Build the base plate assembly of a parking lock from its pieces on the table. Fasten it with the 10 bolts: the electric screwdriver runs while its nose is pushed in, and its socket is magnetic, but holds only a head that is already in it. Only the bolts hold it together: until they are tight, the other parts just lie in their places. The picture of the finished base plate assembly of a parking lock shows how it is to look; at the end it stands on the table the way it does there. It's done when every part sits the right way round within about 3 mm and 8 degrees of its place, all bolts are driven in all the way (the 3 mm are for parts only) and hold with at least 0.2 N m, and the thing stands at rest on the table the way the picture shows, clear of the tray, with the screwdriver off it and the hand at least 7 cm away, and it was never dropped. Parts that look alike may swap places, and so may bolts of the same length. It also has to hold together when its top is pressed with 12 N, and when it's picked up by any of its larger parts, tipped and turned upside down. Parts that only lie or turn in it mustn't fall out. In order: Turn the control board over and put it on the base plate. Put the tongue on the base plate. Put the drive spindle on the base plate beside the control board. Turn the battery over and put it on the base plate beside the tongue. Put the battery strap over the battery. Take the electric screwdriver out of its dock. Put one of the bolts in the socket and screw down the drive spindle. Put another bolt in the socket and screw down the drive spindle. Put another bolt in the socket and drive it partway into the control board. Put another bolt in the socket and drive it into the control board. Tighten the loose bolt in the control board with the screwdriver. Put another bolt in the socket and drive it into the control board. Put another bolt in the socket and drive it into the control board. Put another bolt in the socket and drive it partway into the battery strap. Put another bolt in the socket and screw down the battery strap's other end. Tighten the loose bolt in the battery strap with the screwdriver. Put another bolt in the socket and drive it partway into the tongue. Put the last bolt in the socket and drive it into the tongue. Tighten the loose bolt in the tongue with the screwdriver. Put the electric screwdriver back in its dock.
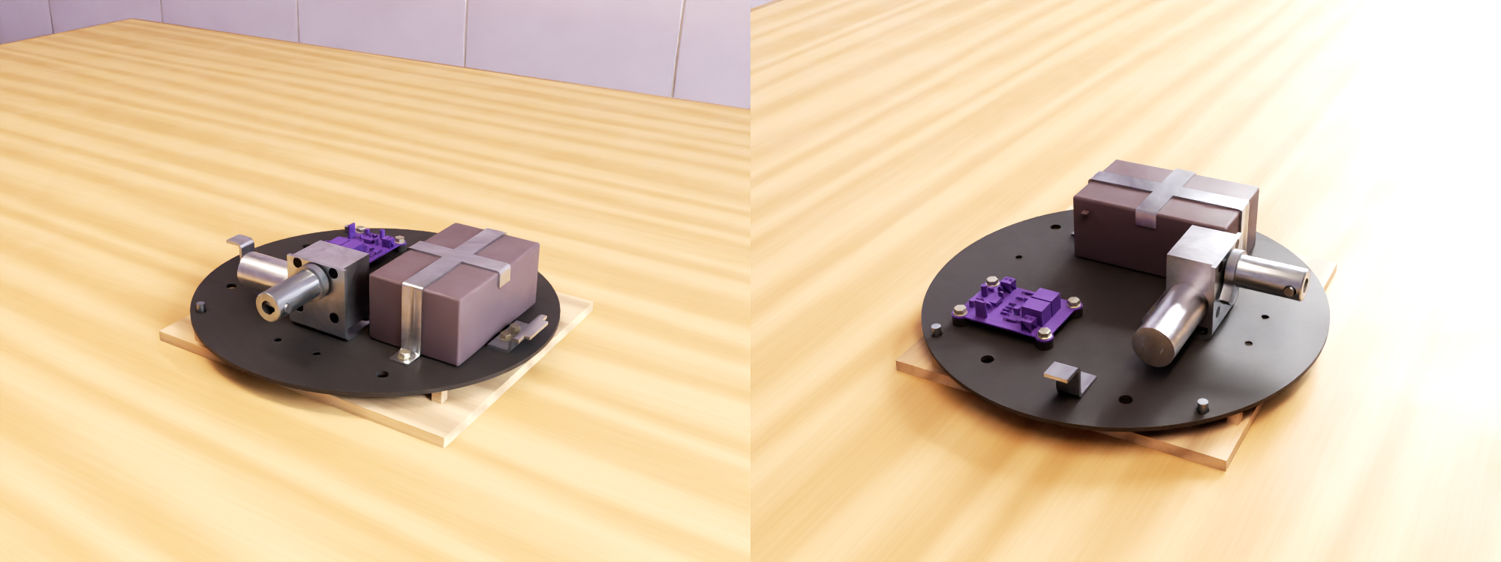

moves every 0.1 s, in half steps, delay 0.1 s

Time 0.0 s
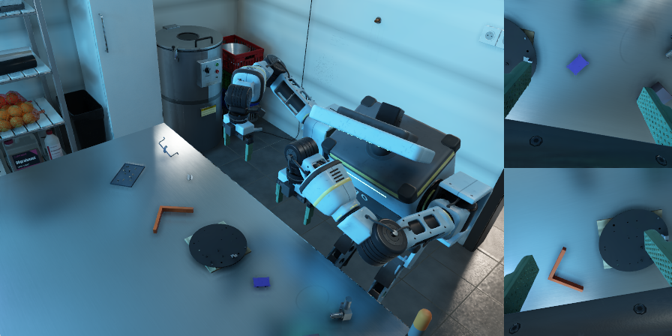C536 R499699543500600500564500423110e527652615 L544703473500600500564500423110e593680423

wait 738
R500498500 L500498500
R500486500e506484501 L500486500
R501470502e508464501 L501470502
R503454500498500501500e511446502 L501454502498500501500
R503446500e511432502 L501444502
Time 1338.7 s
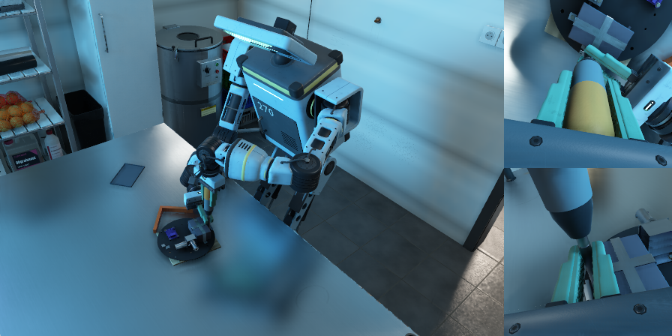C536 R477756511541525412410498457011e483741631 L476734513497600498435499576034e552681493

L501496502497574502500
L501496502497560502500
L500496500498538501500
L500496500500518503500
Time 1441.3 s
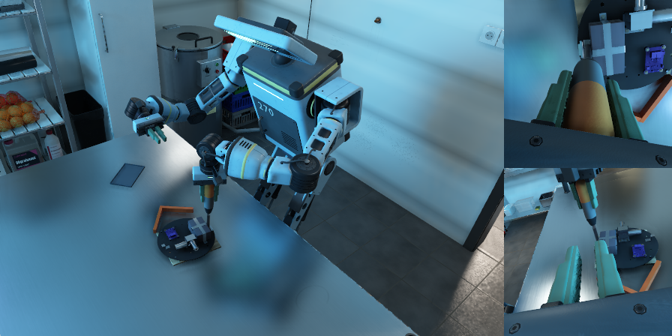C536 R427710571563519425423500436016e445727662 L476732514497600497402497482034e552682494

hold
hold
hold
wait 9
L500498500
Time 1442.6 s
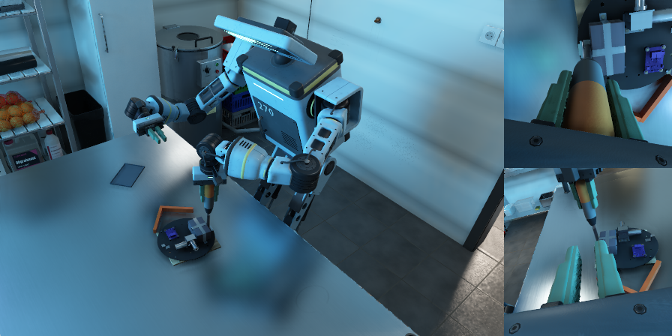C536 R427710571563519425423500436016e445727662 L476732514497600497402497482034e552682494

hold
L503500500
hold
L503500500
L500500500
L500502500
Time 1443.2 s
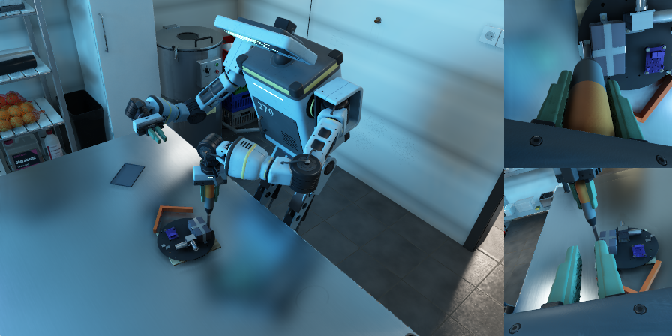C536 R427710571563519425423500436016e445727662 L477732514497600496402496482034e552682493

L500500500
hold
hold
hold
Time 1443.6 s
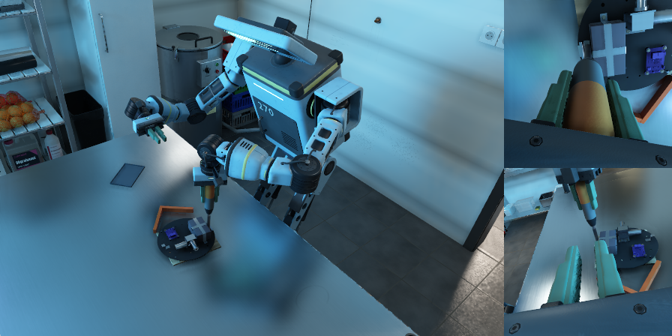C536 R427710571563519425423500436016e445727662 L477733514497600496402496482034e552683493

hold
hold
hold
hold
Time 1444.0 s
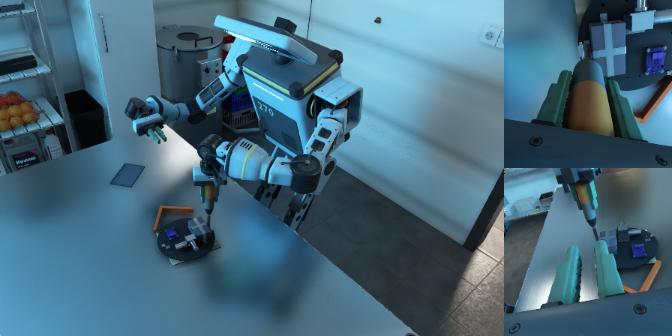C536 R427710571563519425423500436016e445727662 L477733514497600496402496482034e552683493

hold
hold
hold
hold
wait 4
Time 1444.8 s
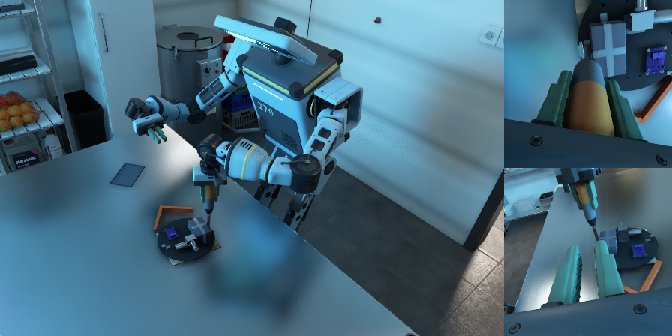C536 R427710571563519425423500436016e445727662 L477733514497600496402496482034e552683493

hold
hold
hold
hold
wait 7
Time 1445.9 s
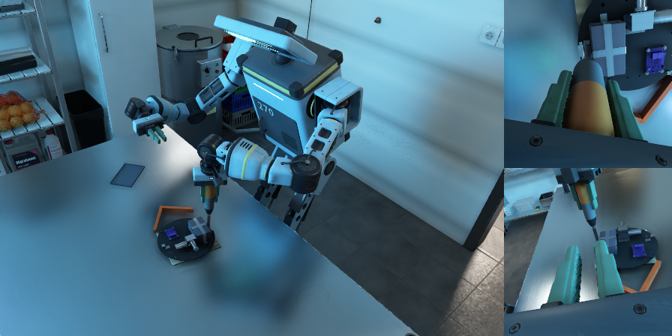C536 R427710571563519425423500436016e445727662 L477733514497600496402496482034e552683493

hold
hold
hold
hold
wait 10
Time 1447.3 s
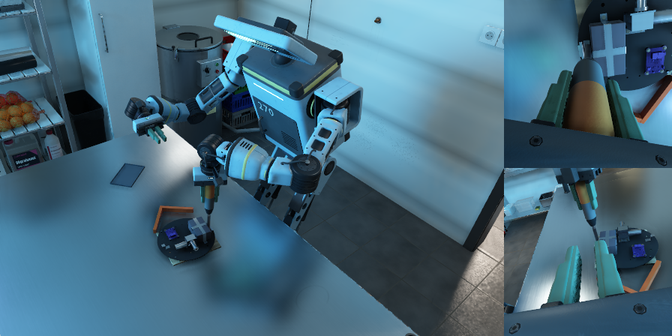C536 R427710571563519425423500436016e445727662 L477733514497600496402496482034e552683493

hold
hold
hold
hold
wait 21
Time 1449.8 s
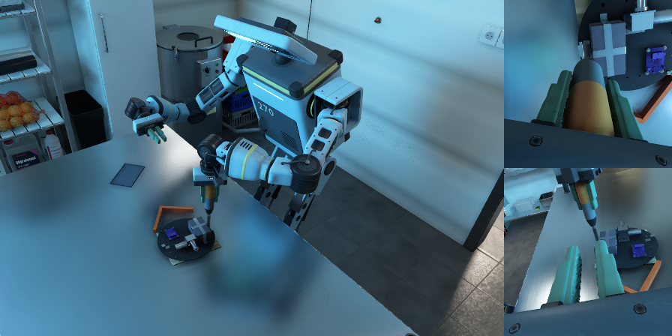C536 R427710571563519425423500436016e445727662 L477733514497600496402496482034e552683493

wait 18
L498498501
hold
L498500501
hold
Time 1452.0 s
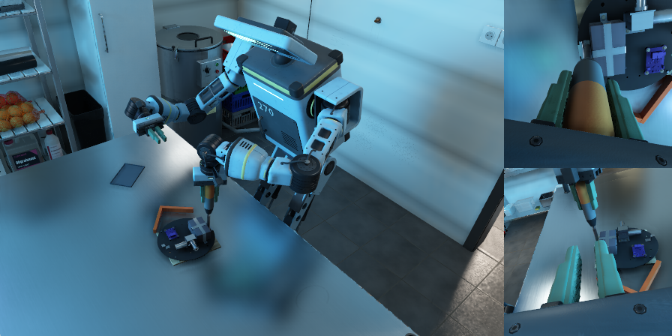C536 R427710571563519425423500436016e445727662 L476733514497600496402496482034e552683494

hold
hold
hold
hold
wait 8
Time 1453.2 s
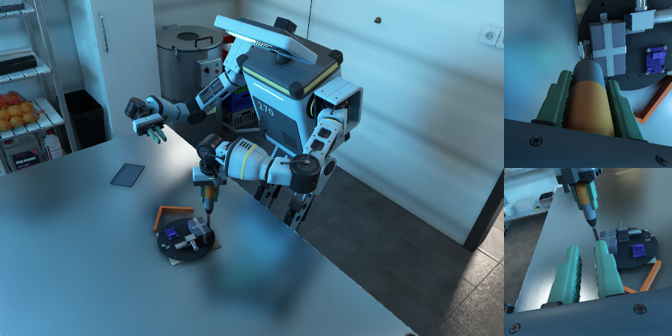C536 R427710571563519425423500436016e445727662 L476733514497600496402497482034e552683494

hold
hold
hold
hold
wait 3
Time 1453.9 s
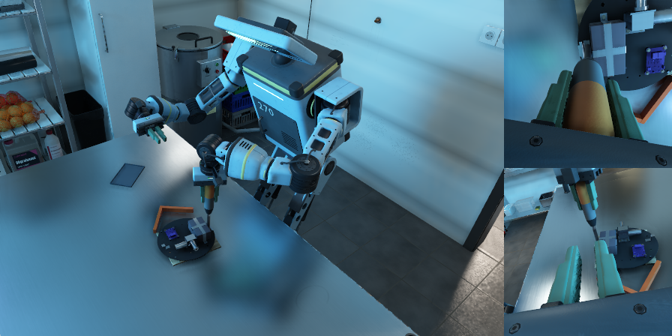C536 R427710571563519425423500436016e445727662 L476733514497600496402497482034e552683494

hold
hold
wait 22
L500504500
L500508500
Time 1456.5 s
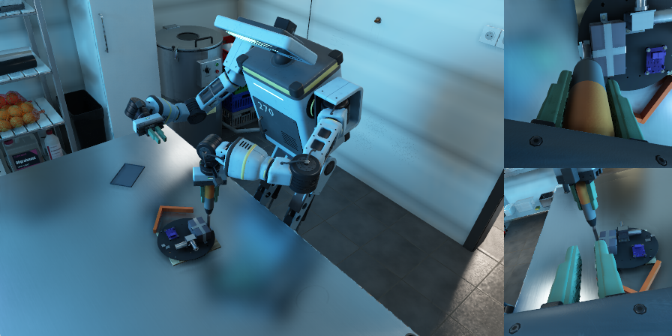C536 R427710571563519425423500436016e445727662 L476733514497600496402497482034e552683494

L500510500
L500510500
L499510498
L499512498
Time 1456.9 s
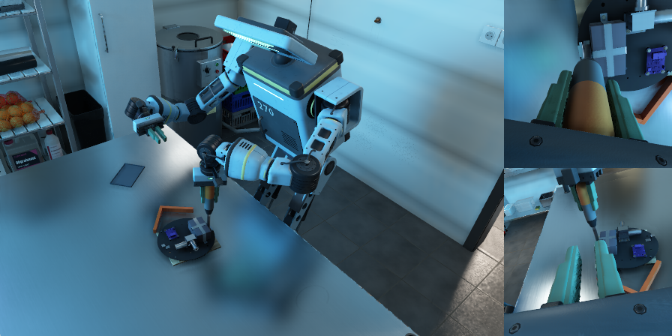C536 R427710572563519425423500436016e445727662 L476733514497600496402496482034e552683494

hold
L498512501
hold
L500512500501502502500
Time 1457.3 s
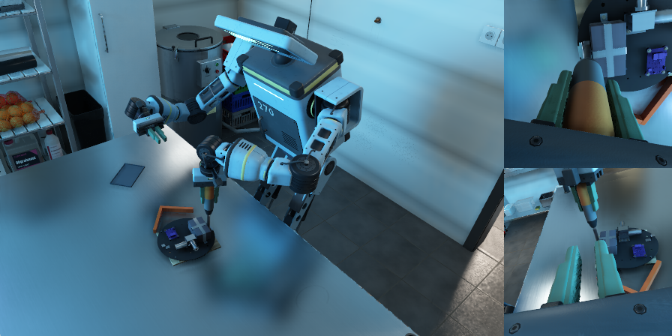C536 R427710572563519425423500436016e445727662 L476734514497600496402497482034e552683494

hold
L500512500501500502500
hold
hold
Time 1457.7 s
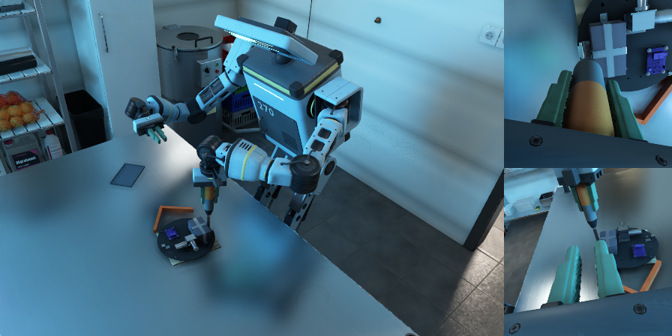C536 R427710572563519425423500436016e445727662 L476734514497600496402496483034e552683494

L500510500
hold
hold
L498512501
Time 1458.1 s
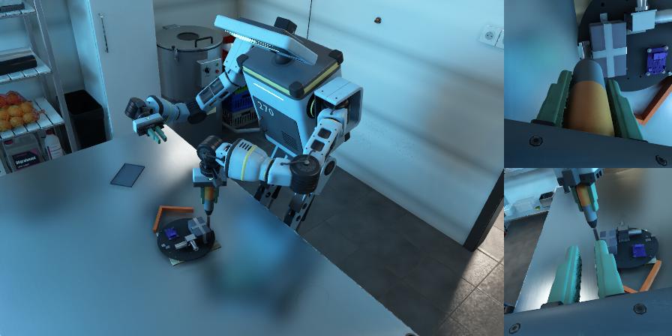C536 R427710572563519425423500436016e445727662 L476734514497600496402496483034e552683494

hold
hold
hold
hold
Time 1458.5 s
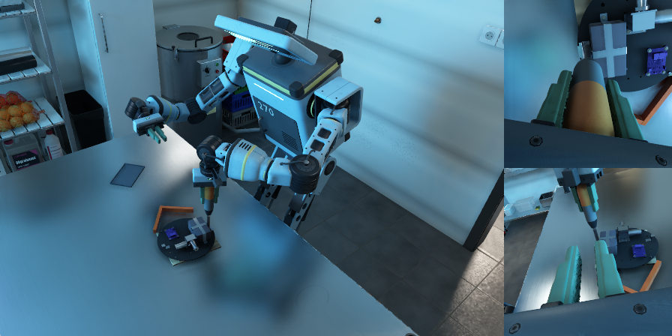C536 R427710572563519425423500436016e445727662 L476734514497600496402497483034e552683494

hold
hold
hold
L500512500
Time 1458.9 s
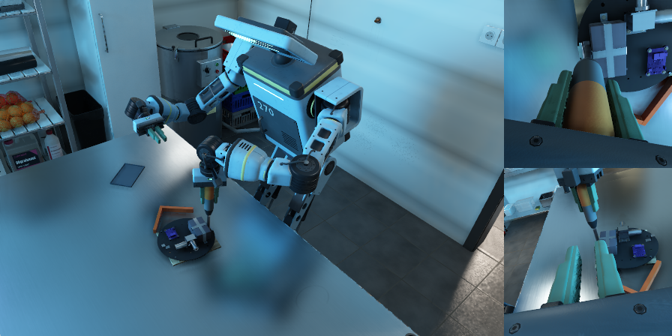C536 R427710572563519425423500436016e445727662 L476734514497600496402497483034e552683494

hold
hold
hold
hold
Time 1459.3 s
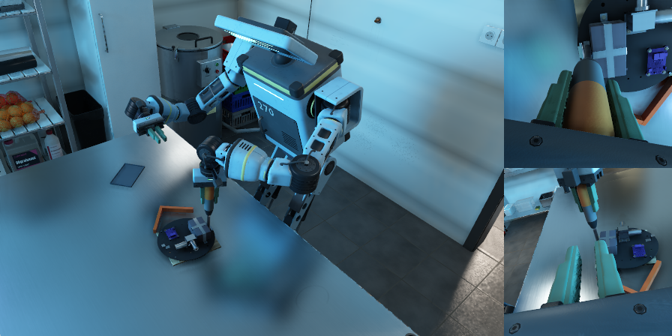C536 R427710572563519425423500436016e445727662 L476734514497600496402496483034e552684494

hold
hold
L500512500
hold
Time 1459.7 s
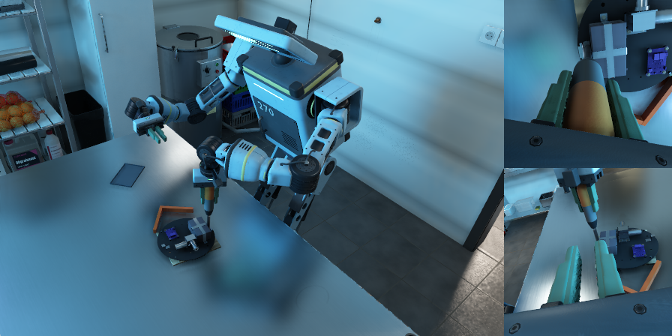C536 R427710572563519425423500436016e445727662 L476735514497600496402496483034e552684494

hold
hold
hold
hold
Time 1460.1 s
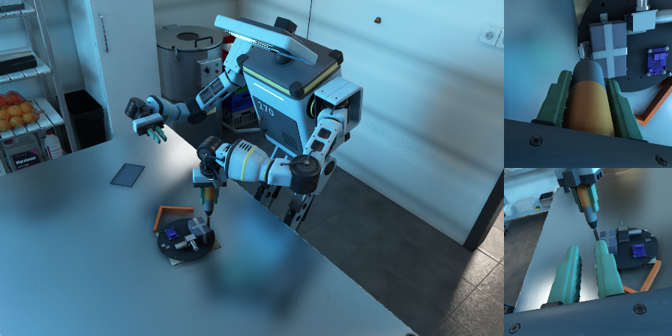C536 R427710572563519425423500436016e445727662 L476735514497600496402496483034e552684494

L500512500
hold
hold
hold
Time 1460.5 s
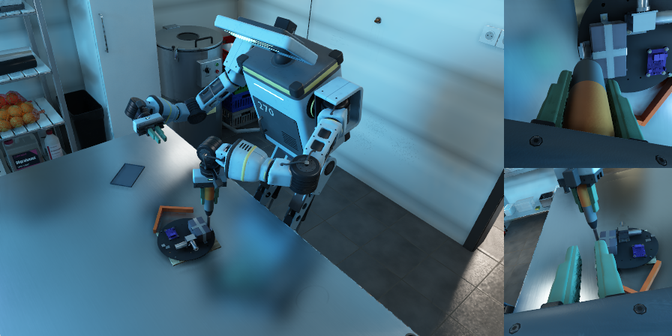C536 R427710572563519425423500436016e445727662 L476735514497600496402496482034e552684494

hold
hold
hold
hold
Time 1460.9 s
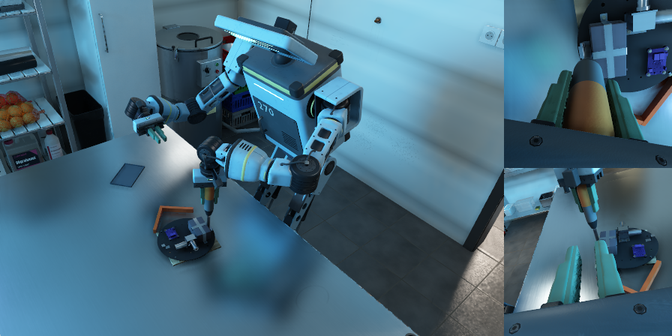C536 R427710572563519425423500436016e445727662 L476735514497600496402496483034e552684494

hold
hold
Le497620540
hold
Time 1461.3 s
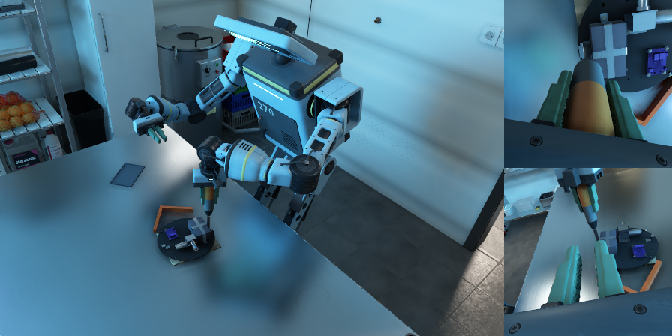C536 R427710572563519425423500436016e445727662 L476734514497600496401496483034e552684494

L500514497
hold
hold
hold
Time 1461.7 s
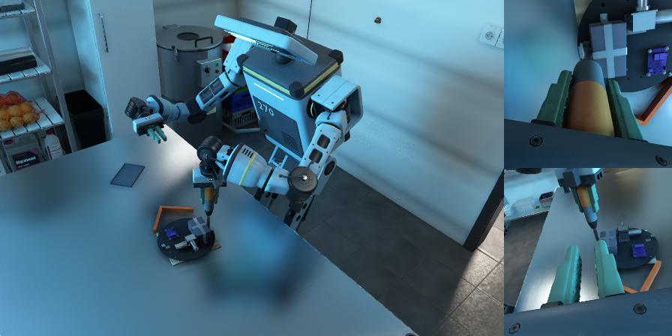C536 R427710572563519425423500436016e445727662 L476735514497600496402496483034e551698499

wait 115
L500510500
L500506500e505496496
L499502498e505488494
L498500501e502486493
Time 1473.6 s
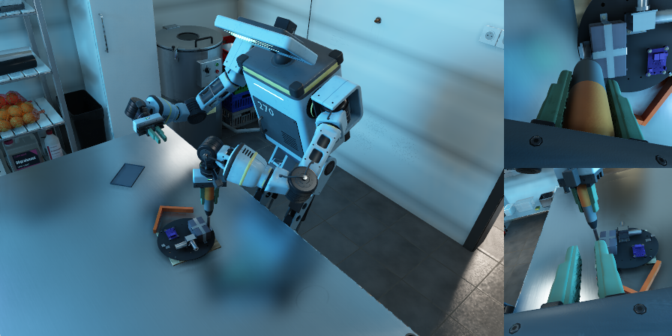C536 R427710572563519425423500436016e445727662 L476735514497600496402496483034e551697499

L498500501
hold
L500502500
hold
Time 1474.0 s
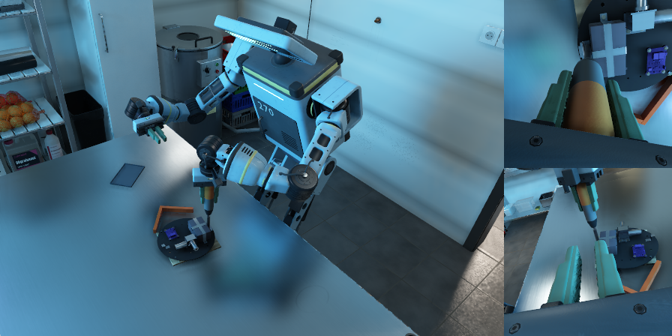C536 R427710571563519425423500436016e445727662 L476734514497600496402497483034e551695498

hold
hold
hold
hold
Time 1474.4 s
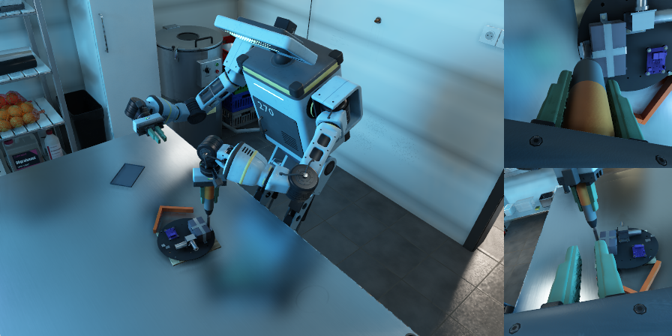C536 R427710571563519425423500436016e445727662 L476734514497600496402496483034e551695498

hold
hold
hold
hold
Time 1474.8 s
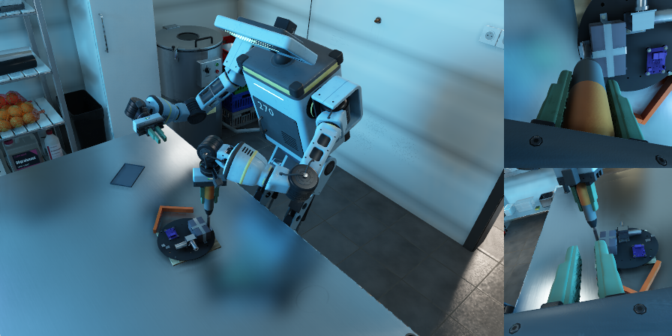C536 R427710571563519425423500436016e445727662 L476734514497600496402496483034e551695498

hold
L497506500
L497510500
L497512500
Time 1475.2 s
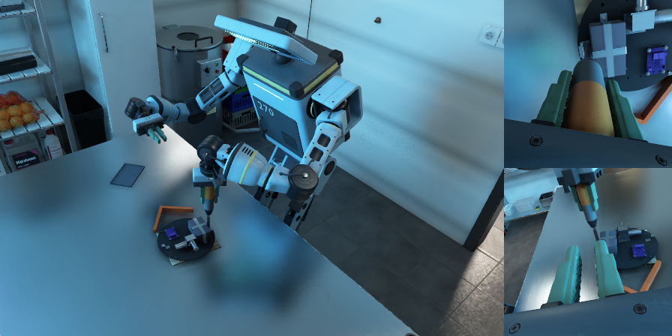C536 R427710571563519425423500436016e445727662 L476734514497600496402497483034e551695498

L500512500
L498512501
L498512501
L497512500
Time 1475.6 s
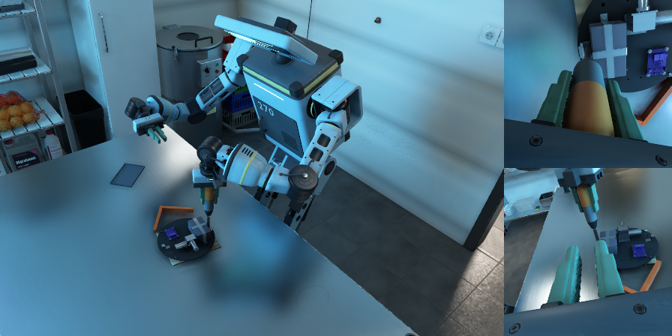C536 R427710572563519425423500436016e445727662 L476735514497600496402497483034e551696498

L499514498
hold
L500512500
hold
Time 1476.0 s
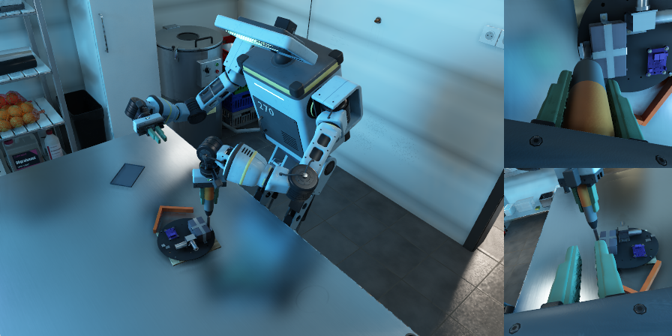C536 R427710572563519425423500436016e445727662 L476735514497600496402497483034e551696498

hold
L497512500
hold
hold
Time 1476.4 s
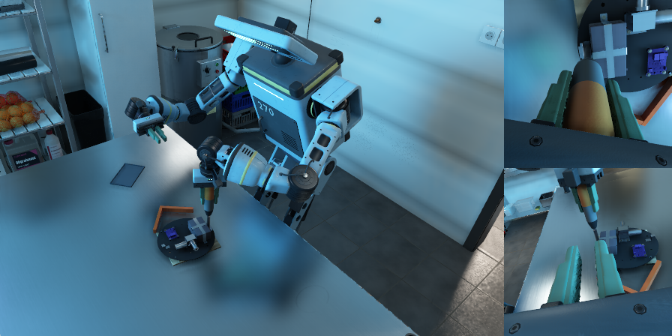C536 R427710572563519425423500436016e445727662 L476735514497600496402497483034e551696498

hold
hold
hold
hold
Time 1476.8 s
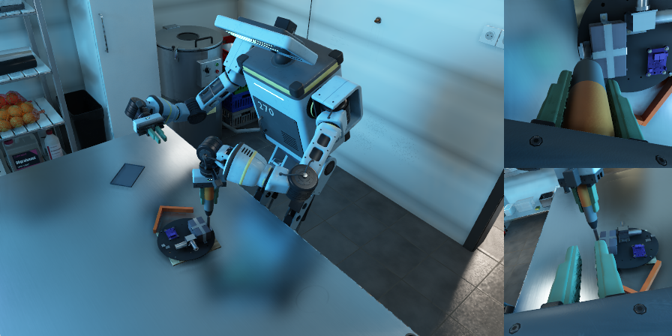C536 R427710572563519425423500436016e445727662 L476735514497600496402497483034e551696498

hold
hold
hold
hold
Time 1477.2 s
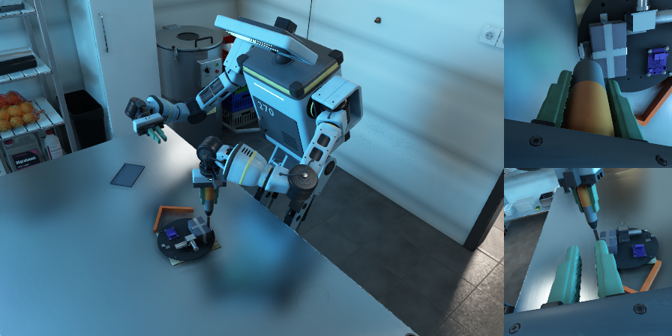C536 R427710572563519425423500436016e445727662 L476735514497600496402497483034e551696498

hold
hold
hold
hold
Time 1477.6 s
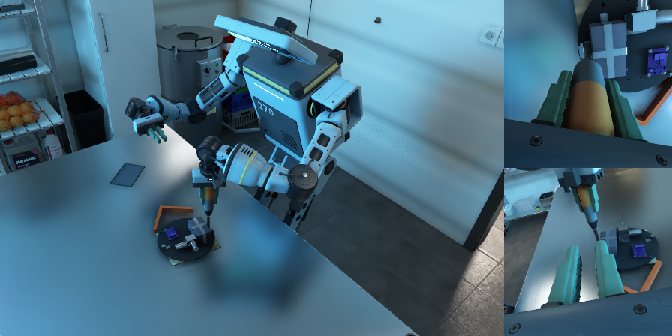C536 R427710572563519425423500436016e445727662 L476735514497600496402497483034e551696498

hold
Le502538516
hold
hold
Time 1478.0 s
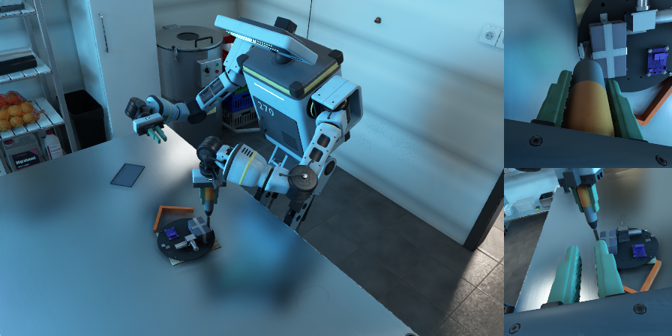C536 R427710572563519425423500436016e445727662 L476735514497600496402497483034e551698499

hold
hold
hold
hold
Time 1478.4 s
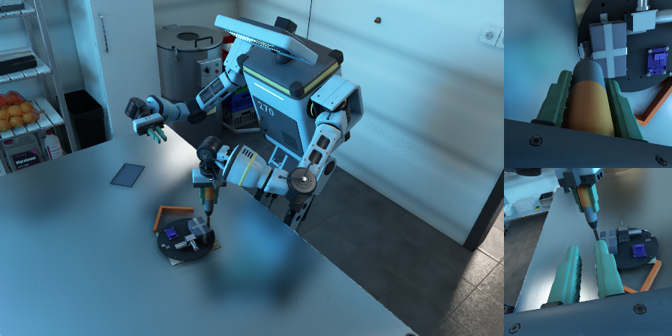C536 R427710572563519425423500436016e445727662 L476735514497600496402497483034e550700500

hold
hold
hold
hold
